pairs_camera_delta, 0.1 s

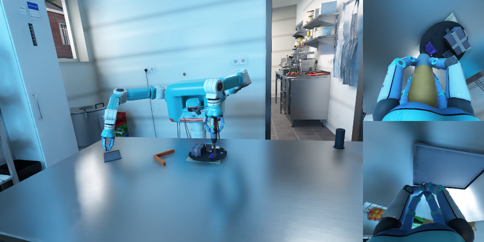R -462 172 1314, -15 98 11, -26 7 -96, 0, tips 0 -4 123, 6 0 123, 0 6 124, -7 0 124. L 160 45 1036, 6 96 28, -95 -4 32, 27, tips 0 22 122, 19 0 122, 0 -18 122, -18 0 122. Base. Camera 483, -9 -97 -24

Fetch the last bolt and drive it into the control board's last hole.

R: position x=+29 y=-5 z=+1 rotation rx=+0.5 ry=+3.4 rz=-3.4 thumb thumb_x=+0 thumb_y=+14 thumb_z=-9 index index_x=-20 index_y=+0 index_z=-14 middle middle_x=+0 middle_y=-23 middle_z=-16 ring ring_x=+22 ring_y=+0 ring_z=-15 | L: position x=+1 y=+3 z=+1 rotation rx=+0.2 ry=+0.0 rz=+0.0 grip=-15 thumb thumb_x=+0 thumb_y=-28 thumb_z=-18 index index_x=-42 index_y=-4 index_z=-43 middle middle_x=+1 middle_y=+40 middle_z=-34 ring ring_x=+39 ring_y=-8 ring_z=-31 | base forward=+0 left=+0 turn_left=+0.0
